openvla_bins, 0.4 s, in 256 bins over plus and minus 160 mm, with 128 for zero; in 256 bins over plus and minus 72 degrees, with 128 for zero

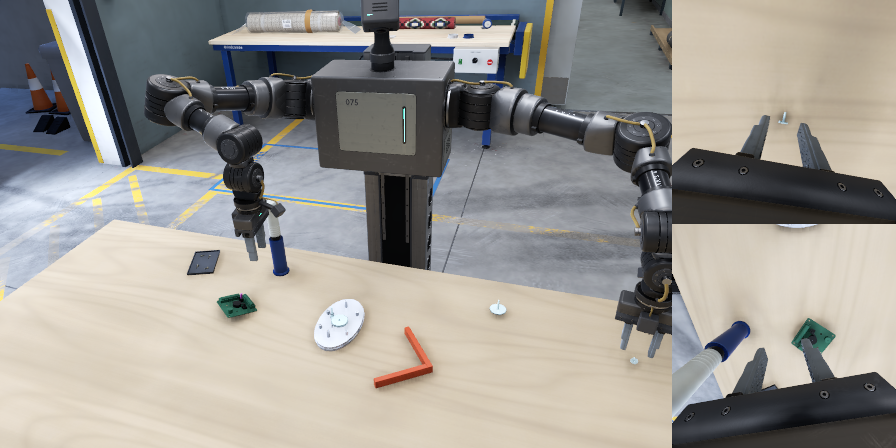R -200 66 1290, 7 85 52, -23 52 -82, 48. L 636 259 1066, 8 85 52, 85 21 -47, 40. Base. Camera 865, -7 -85 -52

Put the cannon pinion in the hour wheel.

128 128 128 128 128 128 112 133 137 140 128 128 128 32 128 128 128
